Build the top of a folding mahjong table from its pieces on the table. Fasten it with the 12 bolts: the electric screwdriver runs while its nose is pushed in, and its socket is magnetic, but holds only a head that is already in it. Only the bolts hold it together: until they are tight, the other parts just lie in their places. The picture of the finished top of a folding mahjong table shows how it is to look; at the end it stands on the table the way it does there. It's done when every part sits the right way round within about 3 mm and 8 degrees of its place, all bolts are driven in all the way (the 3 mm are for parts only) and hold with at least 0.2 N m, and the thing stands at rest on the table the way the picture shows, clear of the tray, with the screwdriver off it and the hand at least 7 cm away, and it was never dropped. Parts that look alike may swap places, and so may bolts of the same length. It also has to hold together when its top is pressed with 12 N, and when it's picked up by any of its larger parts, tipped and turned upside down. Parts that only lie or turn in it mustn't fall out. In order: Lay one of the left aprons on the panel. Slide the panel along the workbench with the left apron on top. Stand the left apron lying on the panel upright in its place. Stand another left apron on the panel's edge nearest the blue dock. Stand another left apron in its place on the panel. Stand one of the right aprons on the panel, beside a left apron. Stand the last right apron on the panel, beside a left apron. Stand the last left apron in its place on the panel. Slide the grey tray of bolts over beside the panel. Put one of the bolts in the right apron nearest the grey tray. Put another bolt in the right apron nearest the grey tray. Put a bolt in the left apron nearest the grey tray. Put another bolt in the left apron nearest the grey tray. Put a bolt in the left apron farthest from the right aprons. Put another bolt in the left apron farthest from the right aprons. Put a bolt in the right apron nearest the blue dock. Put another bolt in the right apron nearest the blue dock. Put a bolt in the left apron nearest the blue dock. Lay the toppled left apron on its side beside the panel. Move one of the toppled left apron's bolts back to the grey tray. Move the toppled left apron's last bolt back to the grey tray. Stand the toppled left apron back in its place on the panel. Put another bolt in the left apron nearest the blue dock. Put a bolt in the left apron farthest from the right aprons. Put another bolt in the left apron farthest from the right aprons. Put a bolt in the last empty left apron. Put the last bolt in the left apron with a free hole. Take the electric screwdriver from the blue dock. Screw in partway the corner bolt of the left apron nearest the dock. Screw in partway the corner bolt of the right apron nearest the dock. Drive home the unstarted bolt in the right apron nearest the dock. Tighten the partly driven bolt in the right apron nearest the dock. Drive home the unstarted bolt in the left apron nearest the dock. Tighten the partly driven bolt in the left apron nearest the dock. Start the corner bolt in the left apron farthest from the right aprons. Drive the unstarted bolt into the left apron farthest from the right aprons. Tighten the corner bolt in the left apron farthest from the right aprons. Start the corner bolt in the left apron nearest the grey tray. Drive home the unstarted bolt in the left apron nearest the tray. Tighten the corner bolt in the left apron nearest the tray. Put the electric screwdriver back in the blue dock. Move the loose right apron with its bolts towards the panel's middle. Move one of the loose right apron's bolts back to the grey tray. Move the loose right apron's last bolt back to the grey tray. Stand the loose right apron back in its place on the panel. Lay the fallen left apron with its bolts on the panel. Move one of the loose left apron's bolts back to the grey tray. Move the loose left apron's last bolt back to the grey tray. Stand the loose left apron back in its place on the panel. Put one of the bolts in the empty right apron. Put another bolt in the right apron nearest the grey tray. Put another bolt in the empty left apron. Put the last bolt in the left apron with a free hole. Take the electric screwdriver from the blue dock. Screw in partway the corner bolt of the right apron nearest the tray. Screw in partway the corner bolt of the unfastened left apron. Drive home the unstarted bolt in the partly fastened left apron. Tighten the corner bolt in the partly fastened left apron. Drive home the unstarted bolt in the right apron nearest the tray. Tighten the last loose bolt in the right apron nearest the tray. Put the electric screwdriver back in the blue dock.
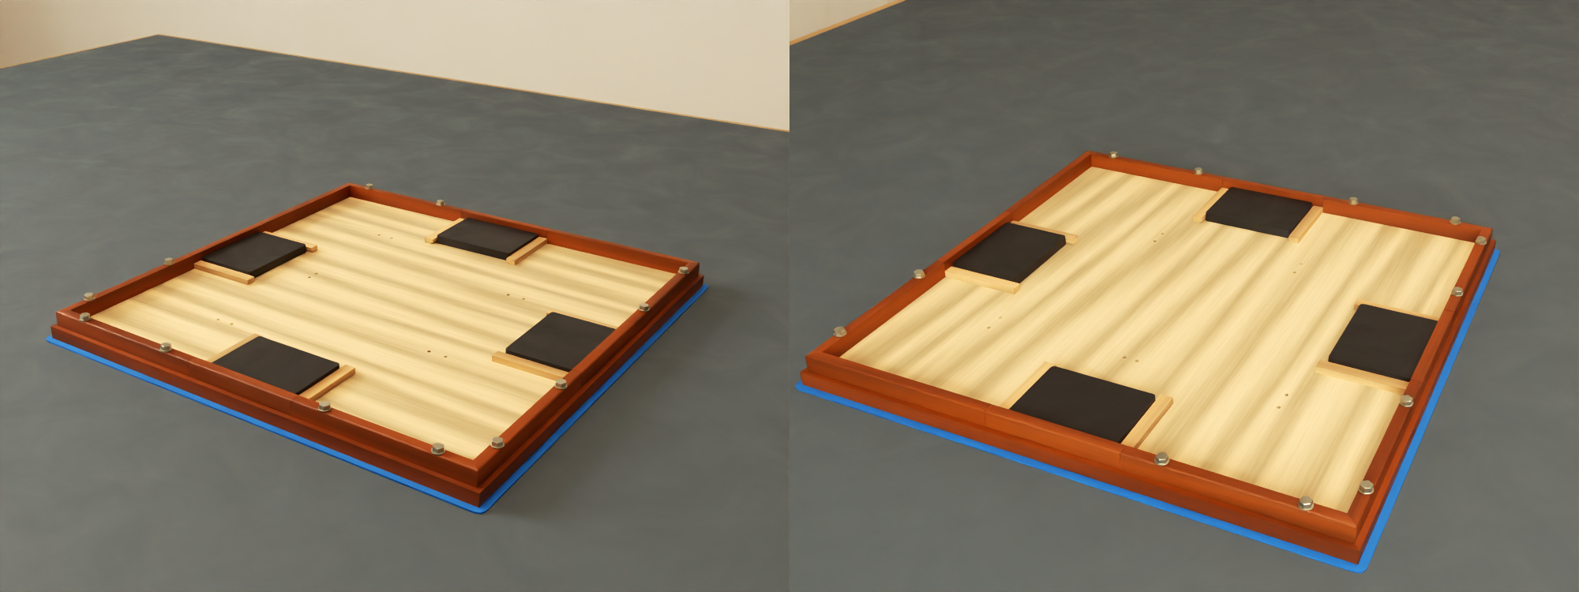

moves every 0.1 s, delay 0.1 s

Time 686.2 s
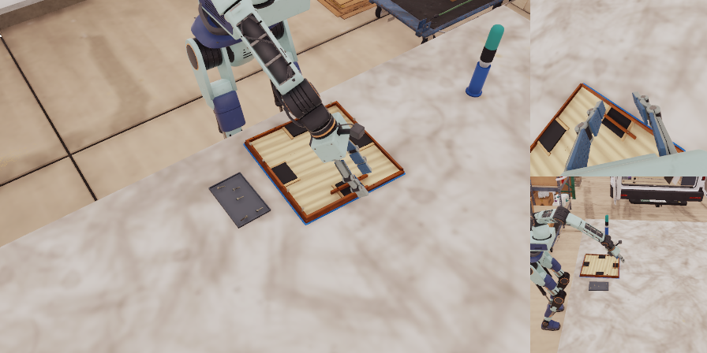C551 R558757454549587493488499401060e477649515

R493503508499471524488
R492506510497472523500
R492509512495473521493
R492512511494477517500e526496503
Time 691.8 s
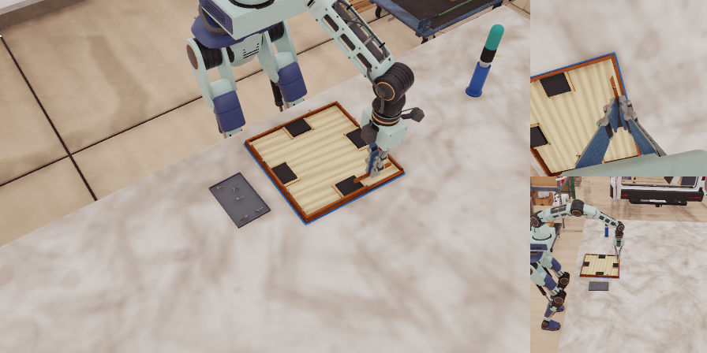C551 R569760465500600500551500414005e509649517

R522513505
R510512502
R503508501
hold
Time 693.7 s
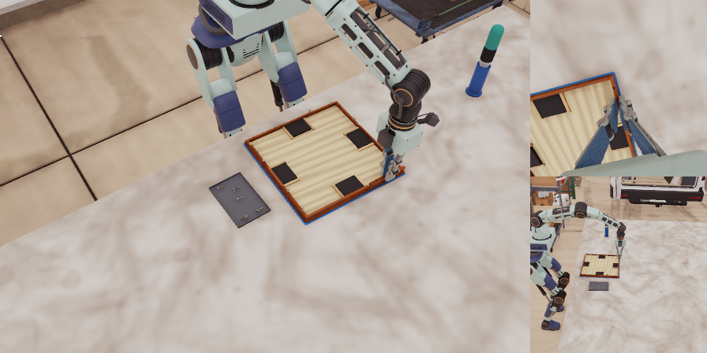C551 R577767466500600500552500414005e518656517

R498504501
R498502501
R499502501
hold
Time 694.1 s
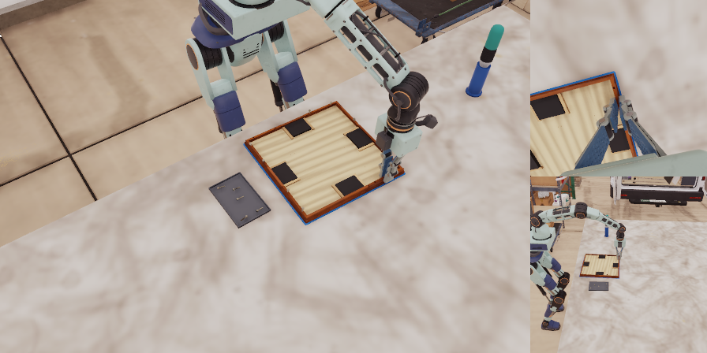C551 R576769467500600500552500414005e518656517

hold
hold
hold
hold
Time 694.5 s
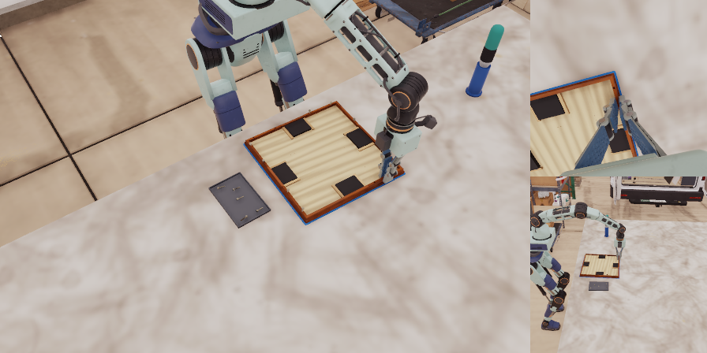C551 R576769467500600500552500414005e518656517

R500500500500500500514
R500500500500500500507
hold
R500500500
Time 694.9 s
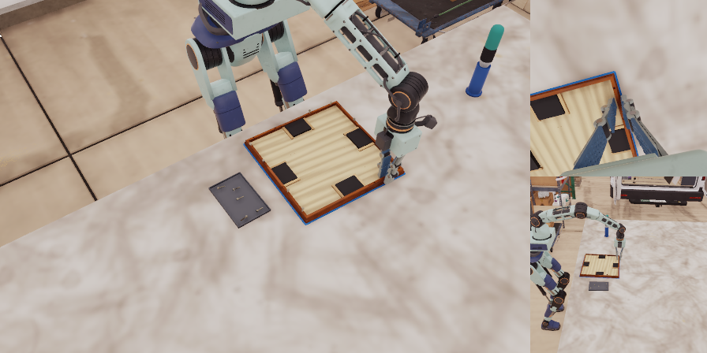C551 R576769467500600500552500414013e518656517

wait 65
R500499500
R500497500
R500494500
R497489501501498499500
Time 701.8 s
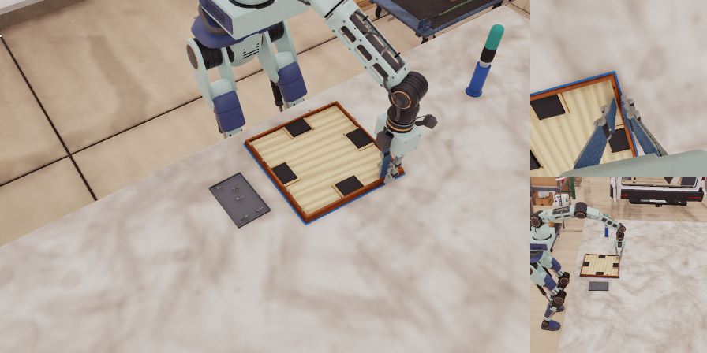C551 R576768467500600500552500414013e518655517

R492484502501494498500
R483480503502487497500e474486498
R474480505504480496505
R464483507507473495500
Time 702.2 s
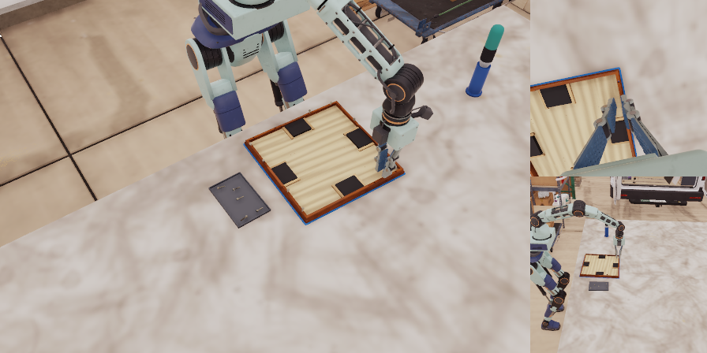C551 R573762468502600501560500420013e512651517

R459487508509468495500
R457491507510466496497e461509492
R457493505511465497500
R458495503512464498500
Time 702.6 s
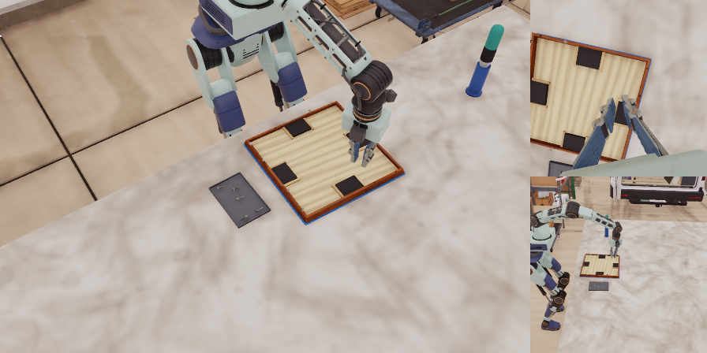C551 R556756471506599514589502454015e494649514

R459497502512465500500
R460498500511465502500
R461498497511465503503
R462499495511465504500e510520494
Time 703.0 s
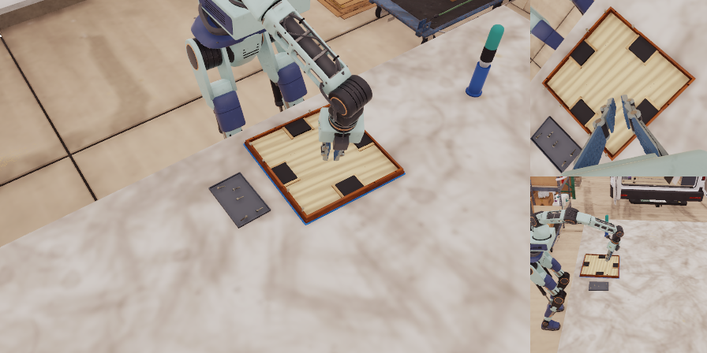C551 R538754471495595531600504506015e488656512

R463500494510465506500
R464500492509464507500
R466501490507465508500
R466501487506465510500e511506499
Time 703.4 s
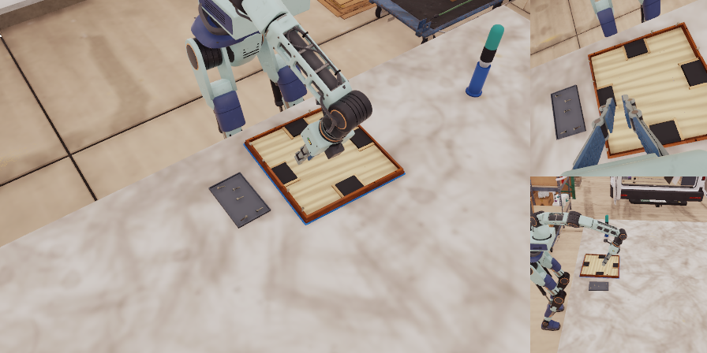C551 R522753469471589536583505556019e492662510

R468502485505465511506
R470503483504465511500
R471503481503465511500
R472504479501465511500
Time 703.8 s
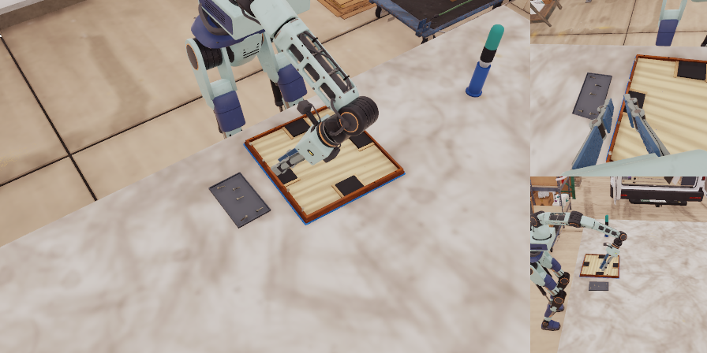C551 R506754461441579517537508593025e496661510

R473506477500465511500e494487503
R475508474498465511500
R476510473497466510500
R479513473496467510500e490491503
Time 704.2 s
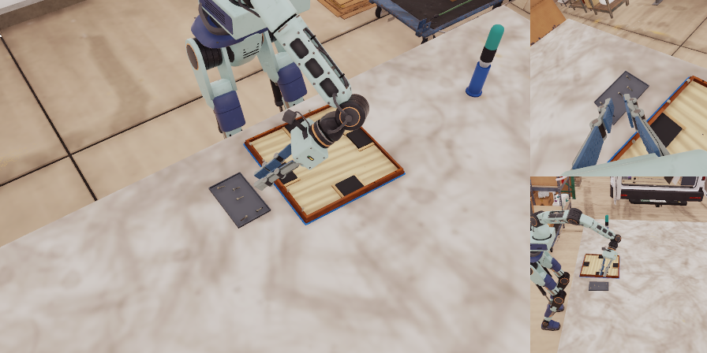C551 R495757451429568482485510598025e493656512

R482516474495469508500
R487518479496476506500
R491517485497483504500
R496514492498491501500
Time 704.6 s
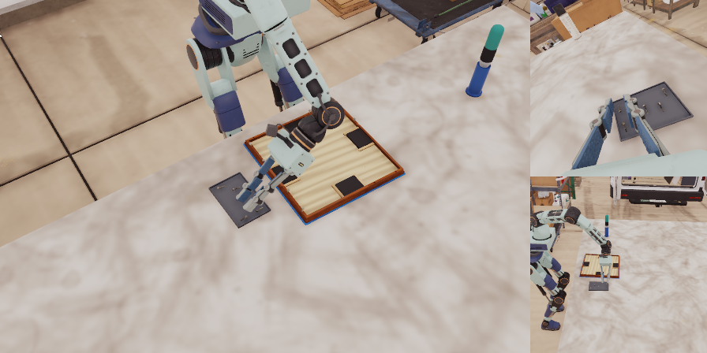C551 R488763442434559453449511585025e490655512

R498509498499497500500
R500503500
hold
hold
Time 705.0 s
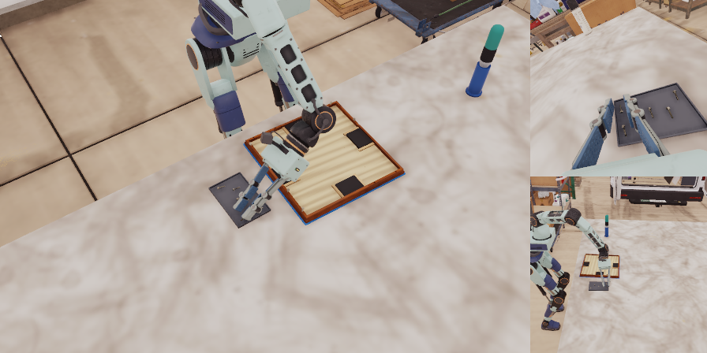C551 R487767439438557446441511580025e490657511

hold
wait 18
R500501500500499500493
R501502500
R502504501500499500487
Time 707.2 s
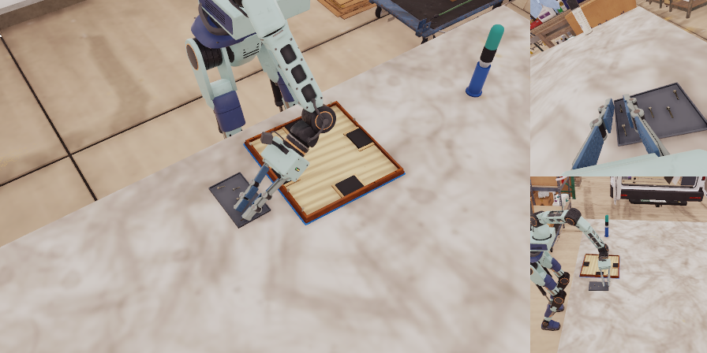C551 R487767440438557446441512580018e490657511

R503506501500498500500
R502507501e497505498
R501505501
R500503500
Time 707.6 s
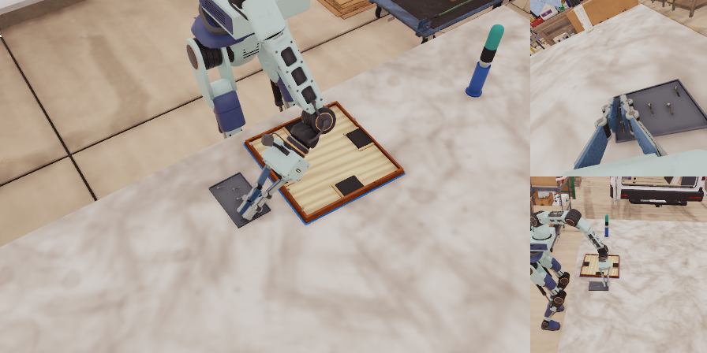C551 R488770440439557445440512579011e490659510

hold
hold
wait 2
R500501500500500500496
hold
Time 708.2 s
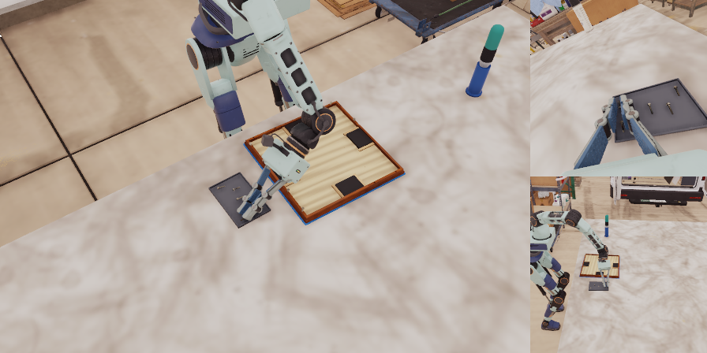C551 R488770440439557445440512579010e490659510

hold
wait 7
R500500500
R499500501
R498500502
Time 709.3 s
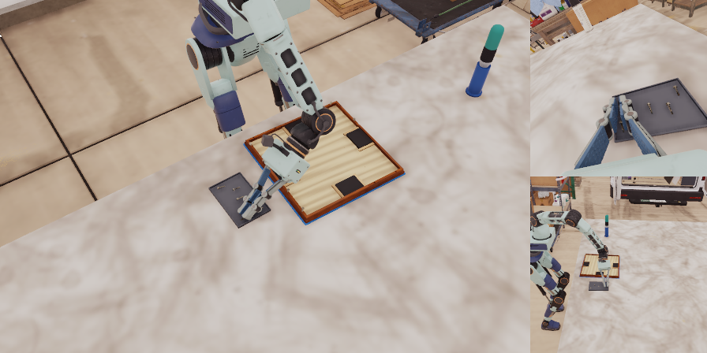C551 R488770440439557445440511579007e490659510

R498499503500500500506
hold
hold
hold
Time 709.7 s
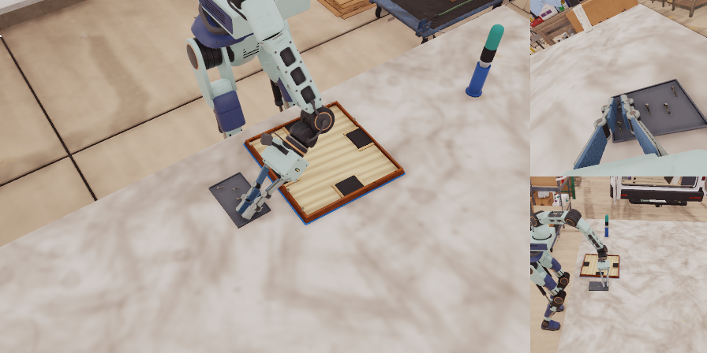C551 R487770441439557445440512579013e490659511

hold
R500499500
R500498500501500500507
R499495500503500502500
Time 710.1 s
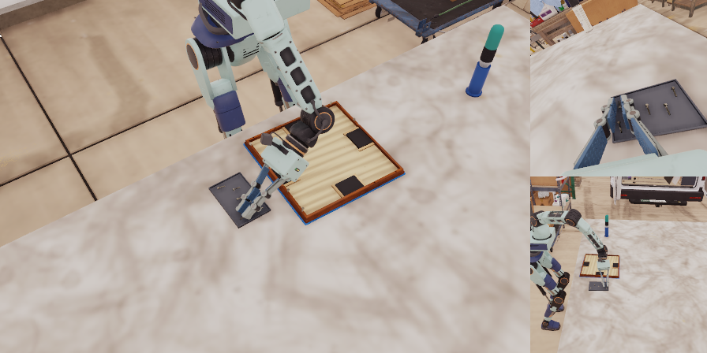C551 R487770441439557445440511579013e490658511

R499493500506500504507
R500494500506500505500
R501496500505500504500
R500499500503500502500
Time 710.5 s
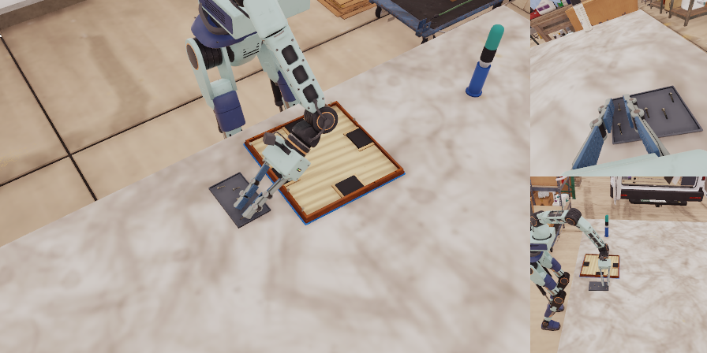C551 R487767441435557450439501579024e491657511

hold
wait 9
R500500500500500500493
R501501500
R501504499500499501487
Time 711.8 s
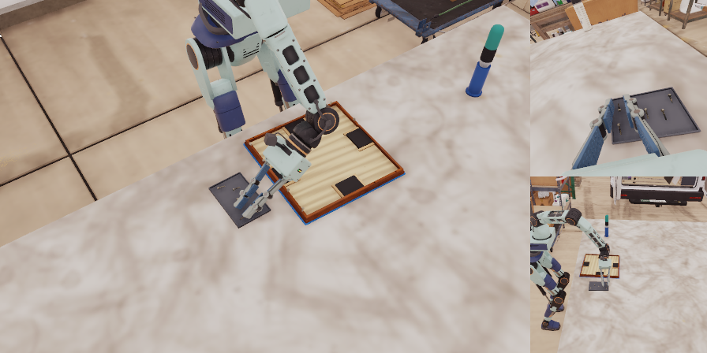C551 R487767441435558450439500579024e491657511

R501506498500498501500
R501507498
R501506500
R501505500
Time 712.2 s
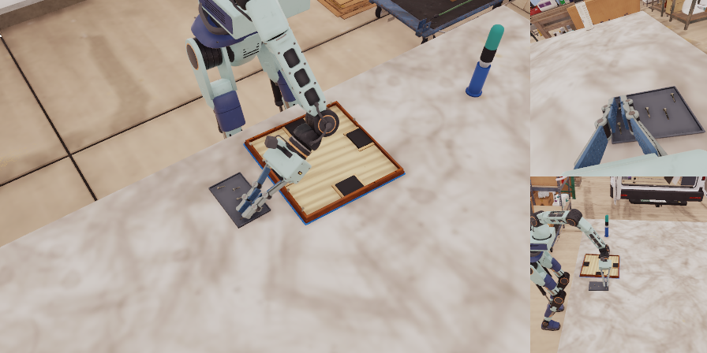C551 R487769440435557449438499578011e492659510

hold
hold
hold
hold
hold
R500501500
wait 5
R500501500501500499495
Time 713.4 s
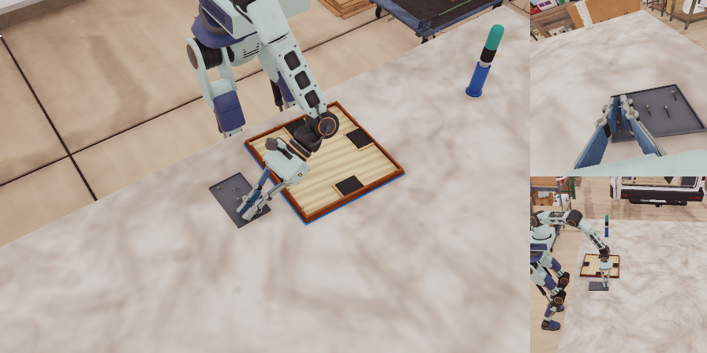C551 R488771440435557449438500578010e493660510

R500501500501500499495
R500501500500500500492
hold
hold
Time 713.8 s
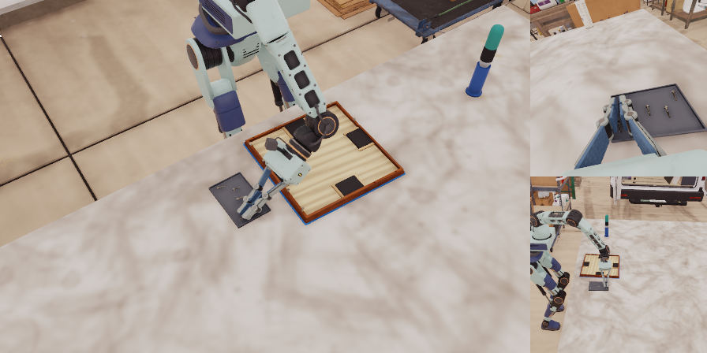C551 R488771440436557449438500578006e493660510

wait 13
R500499500
R500495501
R501488502501501499500
R503483505501505498500e495489504
R508480513503512496500
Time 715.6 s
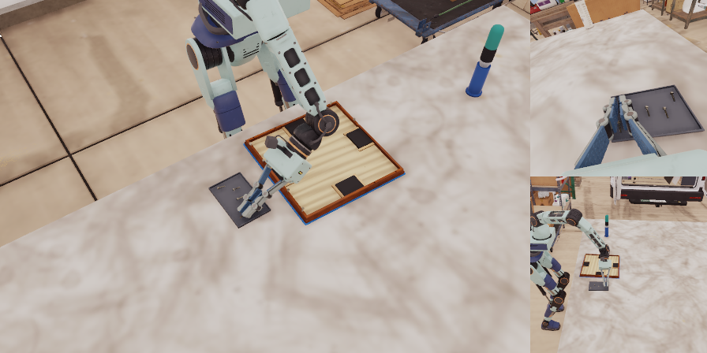C551 R488767441436558450439500579006e491657511

R514479522505520493500
R521480531506528488500
R525484538505534485500e498497501
R526488540504536484500
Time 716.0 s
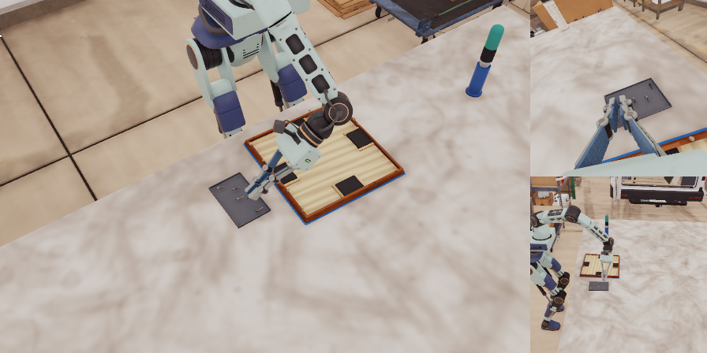C551 R495759452433570477468501595006e491653513

R527490540503536484500
R529491540500536483500e485494502
R529492539498537483500
R528493539496537483500
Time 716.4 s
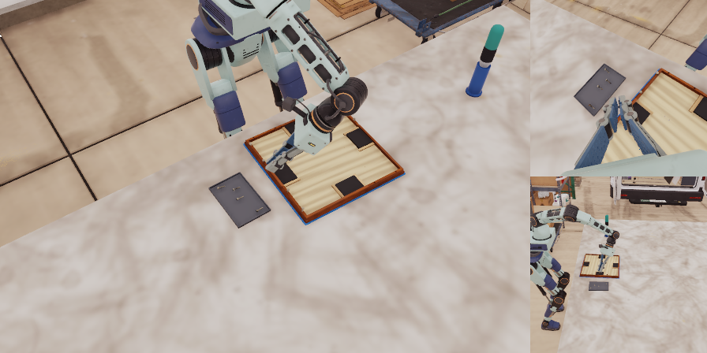C551 R507754469449586509520501598006e485649514

R529495539494537484500
R530496538492537485500e473475516
R530497538490537486500
R528498538488536488500e481467524
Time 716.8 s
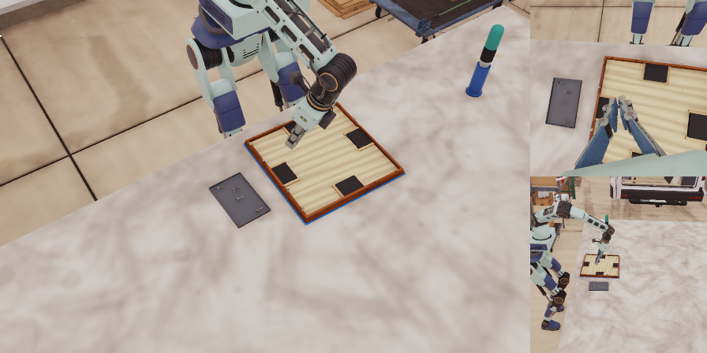C551 R520752486478596519568501574006e475638521

R528498539487536490500
R528499539486537492500
R528499537485536494500
R526500535485533496500e539462533
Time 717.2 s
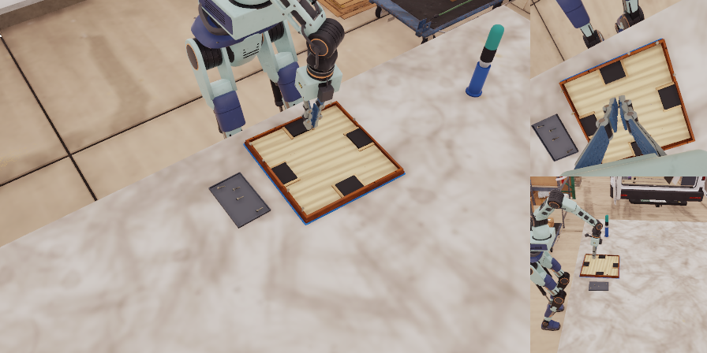C551 R532752502498600503596501528006e479620534

R523501532486531498500
R522502530487530500500
R522502530487528502500
R521503530487528504500e555495522
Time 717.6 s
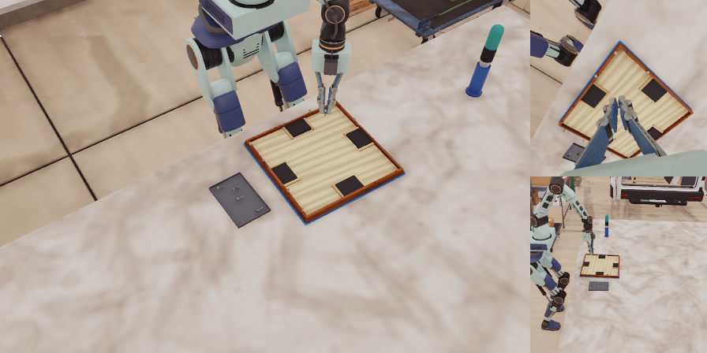C551 R542752516497598483599500483006e503609548

R523506532487531505500
R523510532487533507500
R522514530488530507500
R519516526491524507500
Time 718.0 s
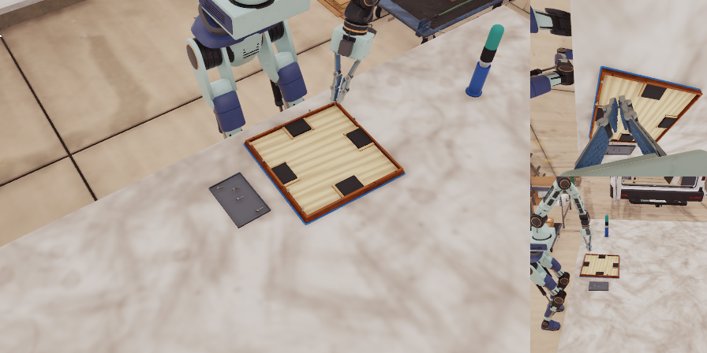C551 R551756529477592469581501441006e527616553

R511517516495515504500
R505517508498508502500
R501513503
R501508501
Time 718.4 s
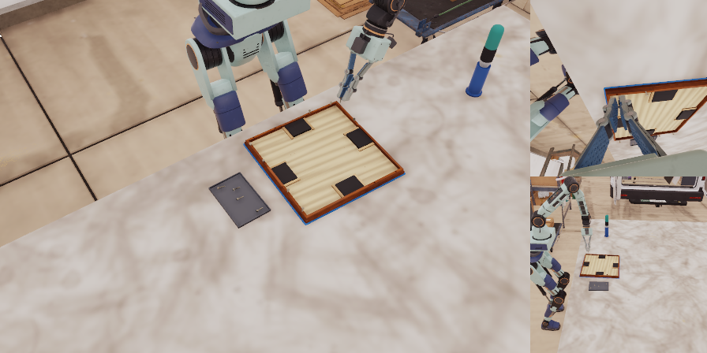C551 R555763535465588469567501426006e539624552

hold
hold
hold
hold
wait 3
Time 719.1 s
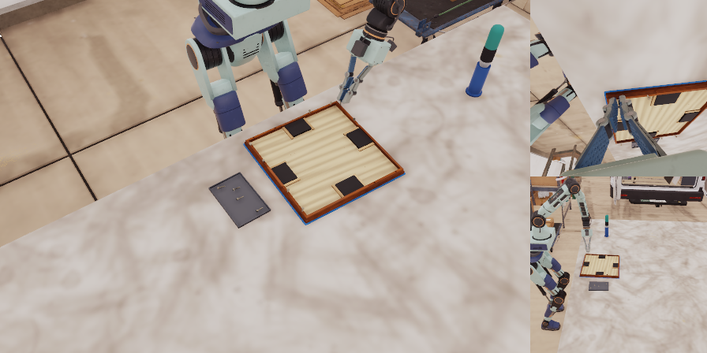C551 R556764535465588469567500426006e539624552

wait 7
R500502501e500503497
R500503501
R500502501
hold
hold
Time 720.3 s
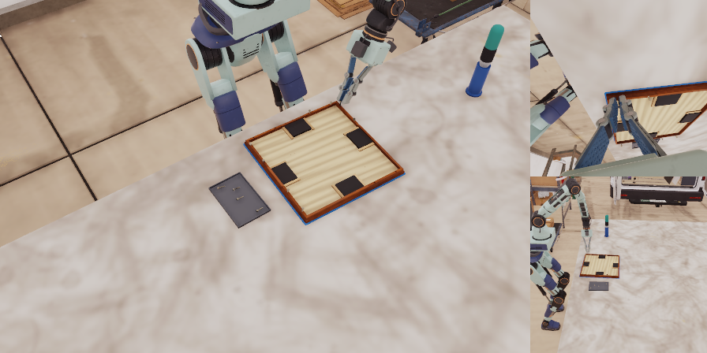C551 R555765536465588469567500426006e539625551

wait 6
R500501500
hold
R500501500
R500502500
hold
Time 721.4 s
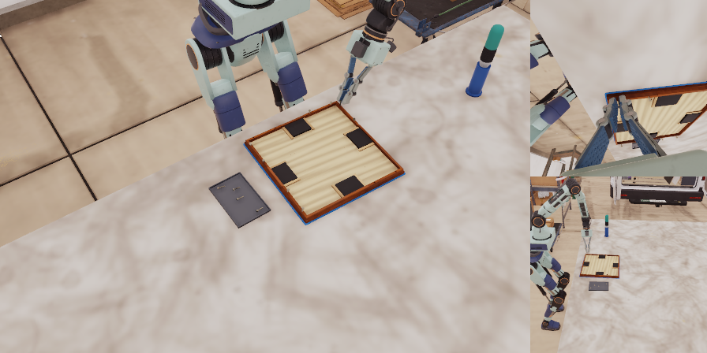C551 R555765536465588469567500426006e539625551

R500502500
hold
R500502500
R500503499
